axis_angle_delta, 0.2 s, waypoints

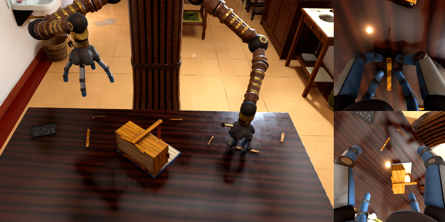R 605 -305 1199, 0 0 -100, 0 100 0, 195, tips 0 -110 179, 109 0 179, 0 109 179, -109 0 179. L 654 483 779, 0 0 -100, -86 -51 0, 58, tips 0 39 179, 39 0 179, 0 -39 179, -39 0 179. Base. Camera 1720 48 1982, -75 2 -66, 1 100 2

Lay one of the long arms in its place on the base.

right position: 0.0 0.0 0.0; index: 0.0 0.0 0.0; middle: 0.0 0.0 0.0; ring: 0.0 0.0 0.0
left position: 0.0 0.0 -0.2; gripper: 5.5; thumb: 0.0 -0.3 0.0; index: -0.2 0.0 0.0; middle: 0.0 0.2 0.0; ring: 0.2 0.0 0.0
base: 0.0 0.0 0.0
